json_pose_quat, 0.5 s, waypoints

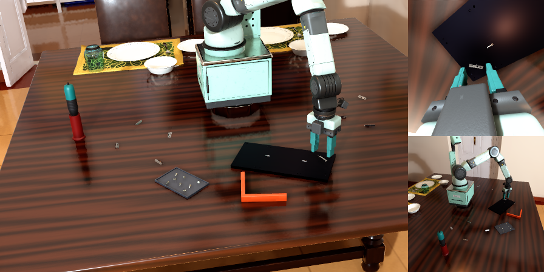R 467 197 46, 0 0 -100, -77 -64 0, 46. Camera 1885 -324 947, -87 9 -49, 14 99 -6
{"arm": {"position": [0.467, 0.197, 0.046], "rotation": [0.002, -0.906, 0.422, -0.001], "gripper": 0.046}}

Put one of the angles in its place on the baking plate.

{"arm": {"position": [0.466, 0.198, 0.039], "rotation": [0.001, -0.819, 0.574, -0.001]}}
